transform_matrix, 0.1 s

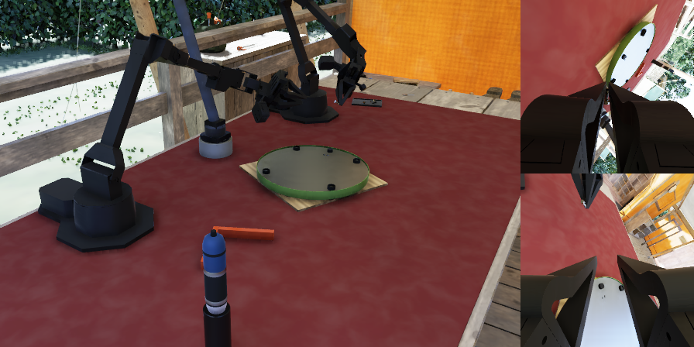R 202 150 160, 68 64 -35, 62 -24 75, 24. L 249 323 119, 11 -81 -58, 48 -47 75, 3. Camera 879 -1085 589, -50 75 -43, 83 55 0
right matrix: -0.395 0.616 0.681 0.202 0.726 -0.244 0.643 0.150 0.562 0.749 -0.351 0.160; gripper: 0.024
left matrix: 0.872 0.476 0.114 0.249 0.360 -0.465 -0.808 0.323 -0.332 0.746 -0.577 0.119; gripper: 0.003

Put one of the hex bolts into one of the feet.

right matrix: -0.498 0.554 0.667 0.200 0.677 -0.233 0.699 0.172 0.543 0.799 -0.259 0.165
left matrix: 0.869 0.478 0.133 0.257 0.339 -0.378 -0.861 0.281 -0.361 0.793 -0.490 0.124; gripper: 0.000
